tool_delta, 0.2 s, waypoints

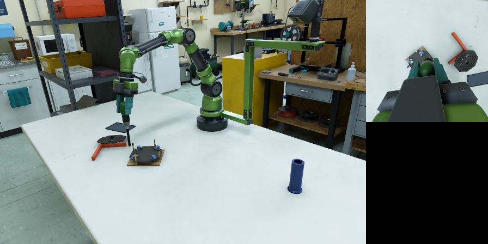R -266 357 1017, -17 97 -20, -84 -3 54, 36. Camera 590, -2 38 92, 100 6 0

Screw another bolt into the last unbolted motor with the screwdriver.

R512463501501500488464
